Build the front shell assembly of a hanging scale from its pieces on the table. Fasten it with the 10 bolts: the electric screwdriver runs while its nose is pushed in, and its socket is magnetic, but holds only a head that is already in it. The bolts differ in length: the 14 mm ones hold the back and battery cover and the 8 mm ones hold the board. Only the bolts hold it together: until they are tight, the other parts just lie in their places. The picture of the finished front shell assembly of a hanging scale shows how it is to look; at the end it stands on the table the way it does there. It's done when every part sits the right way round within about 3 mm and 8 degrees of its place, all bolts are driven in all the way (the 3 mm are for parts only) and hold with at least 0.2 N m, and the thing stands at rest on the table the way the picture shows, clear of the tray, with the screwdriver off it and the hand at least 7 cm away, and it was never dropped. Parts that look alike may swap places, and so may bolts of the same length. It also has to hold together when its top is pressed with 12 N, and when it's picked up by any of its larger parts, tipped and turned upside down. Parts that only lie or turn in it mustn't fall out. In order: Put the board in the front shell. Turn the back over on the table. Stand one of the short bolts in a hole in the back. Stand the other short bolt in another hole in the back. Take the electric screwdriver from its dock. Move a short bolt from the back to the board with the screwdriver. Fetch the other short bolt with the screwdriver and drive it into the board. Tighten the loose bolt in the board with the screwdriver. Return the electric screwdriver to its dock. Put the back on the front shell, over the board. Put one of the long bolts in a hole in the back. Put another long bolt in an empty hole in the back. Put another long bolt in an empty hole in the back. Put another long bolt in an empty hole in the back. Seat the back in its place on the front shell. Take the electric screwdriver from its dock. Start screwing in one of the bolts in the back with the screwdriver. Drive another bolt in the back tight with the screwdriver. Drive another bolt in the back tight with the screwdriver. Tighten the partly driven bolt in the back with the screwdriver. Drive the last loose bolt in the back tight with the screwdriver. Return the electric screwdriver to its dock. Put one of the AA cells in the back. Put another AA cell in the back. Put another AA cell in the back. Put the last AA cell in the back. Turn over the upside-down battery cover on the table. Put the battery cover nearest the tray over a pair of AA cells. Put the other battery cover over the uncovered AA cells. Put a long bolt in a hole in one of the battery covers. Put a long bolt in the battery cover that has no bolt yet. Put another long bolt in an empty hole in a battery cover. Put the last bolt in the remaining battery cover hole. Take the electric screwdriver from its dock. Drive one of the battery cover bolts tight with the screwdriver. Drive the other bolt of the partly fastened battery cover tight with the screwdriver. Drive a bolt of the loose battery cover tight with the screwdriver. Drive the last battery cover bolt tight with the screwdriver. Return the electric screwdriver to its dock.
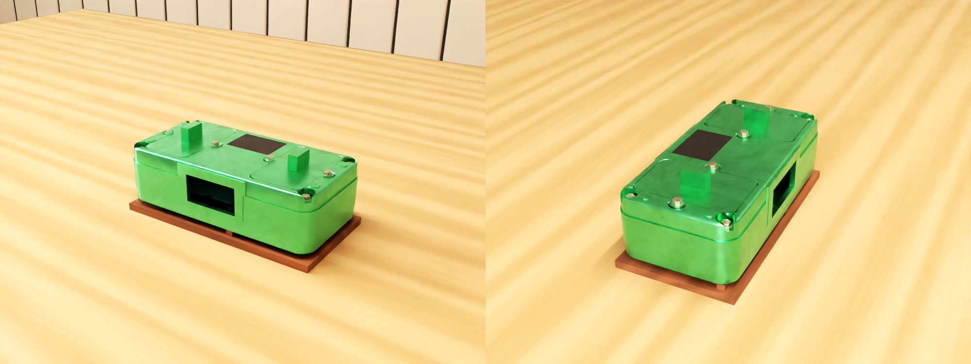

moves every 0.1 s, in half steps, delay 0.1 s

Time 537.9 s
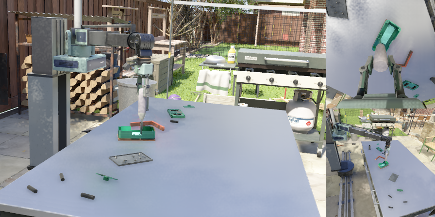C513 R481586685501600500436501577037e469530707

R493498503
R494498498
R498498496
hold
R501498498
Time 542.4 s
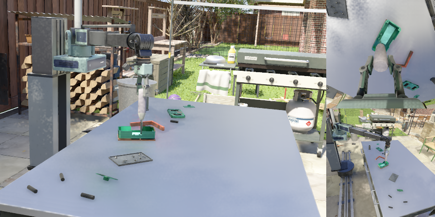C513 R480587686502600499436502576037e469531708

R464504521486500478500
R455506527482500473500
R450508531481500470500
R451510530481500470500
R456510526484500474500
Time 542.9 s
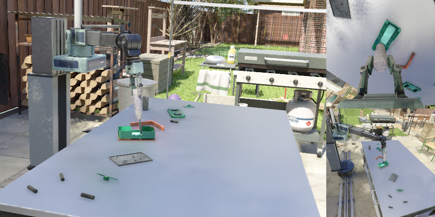C513 R473588690517598490437519576037e453533718

R465508523486500478500
R476504515490502486500
R486500510
R496494502
R502490497501500503500
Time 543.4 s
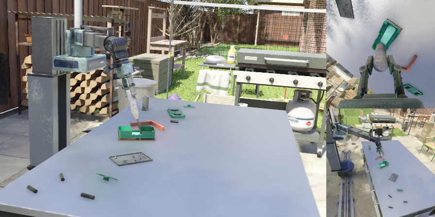C513 R466590694531593481442534574037e439537727

R510484492504500508500
R517480490507500512500
R523478487510500514500
R531476482510500517500
R535478477511500519500
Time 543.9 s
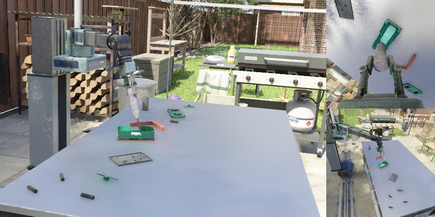C513 R468587693525596484440528575037e445533724

R533480479510500517500
R521486487507500512500
hold
R500494500500500500500
R499496502
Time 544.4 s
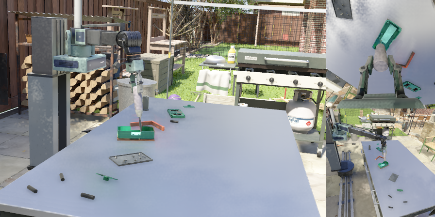C513 R474584689514599491437516576037e456529716

hold
hold
hold
hold
hold
hold
hold
R500496500
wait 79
R500492500
R500486500
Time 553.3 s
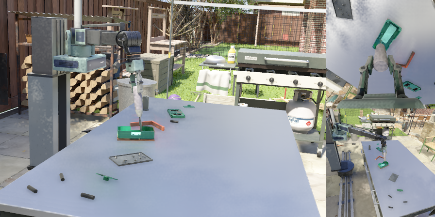C513 R474584689515598491437517576037e455529717

R500472500
R499456502
R501446506
R504448515
R513456531502500501500
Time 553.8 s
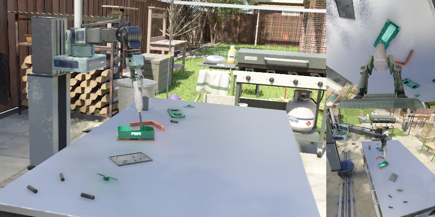C513 R474577690515598491437517576037e455524717

R522466553
R531478576501500503500
R540486597501500503500
R548492612
R550494618503500502500
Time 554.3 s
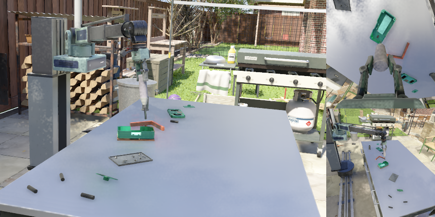C513 R480572703513599491437515576037e460519727

R553496622503500502500
R551496624502500504500
R550496626502500504500
R552496627
R552498627503500502500
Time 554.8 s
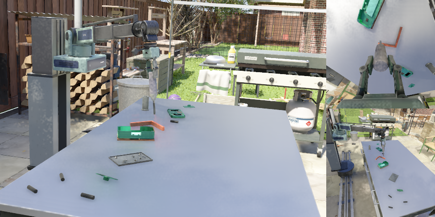C513 R490572729511599493437512576037e470518751

R552500627503500502500
R552502627502500504500
R550502626502500504500
R551502624502500504500
R551504624503500502500
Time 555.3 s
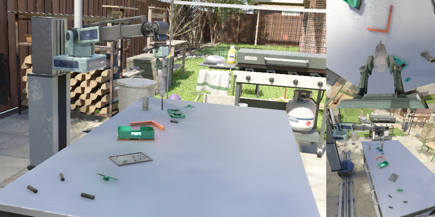C513 R501573756508599495436510577037e479519774

R551504624503500502500
R550504626503500502500
R549504627502500504500
R552506627502500504500
R553508625502500504500
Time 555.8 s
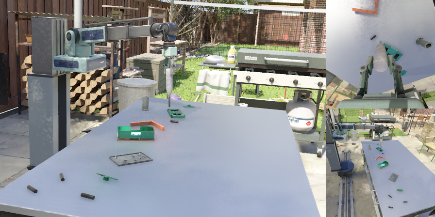C513 R512574782506600497436507577037e489520797

R555510626503500502500
R553510625503500502500
R552508627503500502500
R550510623502500504500
R548512619
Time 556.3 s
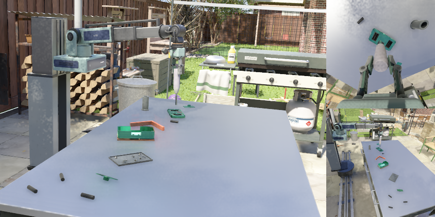C513 R523577809504600498436504577037e499522820

R542516606503500502500
R536518590503500502500
R527522567
R517526546
R509528526
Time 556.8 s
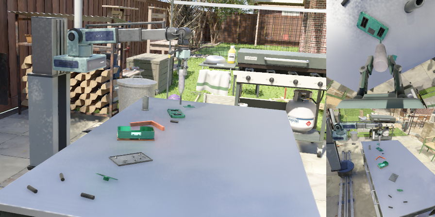C513 R530581829502600500436501577037e508526838

R504524512
R502516504
R500510500
hold
R498502499
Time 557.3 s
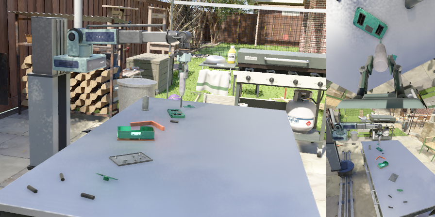C513 R531586831502600500436501577037e509530841

hold
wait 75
R497498501
R493498496
R488500492
R485502490
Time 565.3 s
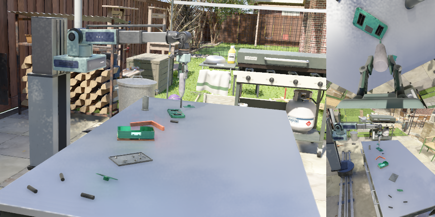C513 R531586831502600500436501577037e508531840

R487504491
R492504494
hold
hold
hold
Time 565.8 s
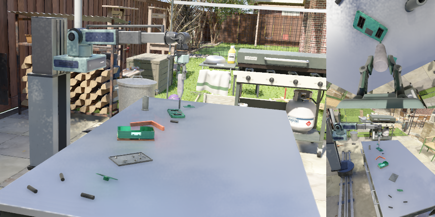C513 R529587829502600500436501577037e506532839

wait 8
R500500500
R500502500
R500506500
R499510502
R499510502
R500510500
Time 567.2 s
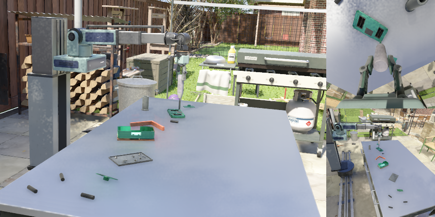C513 R529589829502600500436501577037e506533839

R500508500
hold
hold
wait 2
R500500500
R500494500
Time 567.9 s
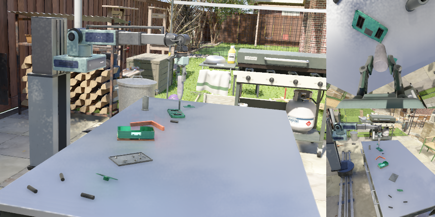C513 R529590829502600500436501577037e506534839

R500486500
R500478500
R504470505
R514470512
R517478514
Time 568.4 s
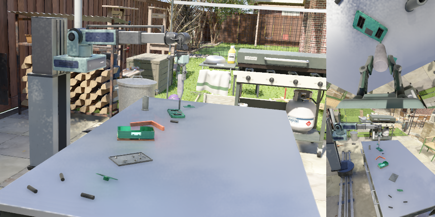C513 R529587829502600500436501577037e506532839

hold
hold
R502496501
hold
hold
hold
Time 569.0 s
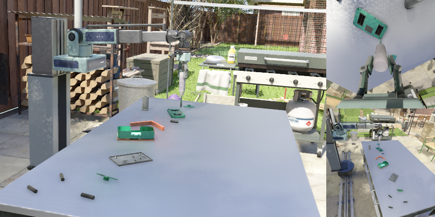C513 R531585831502600500436501577037e508529841

hold
hold
hold
hold
hold
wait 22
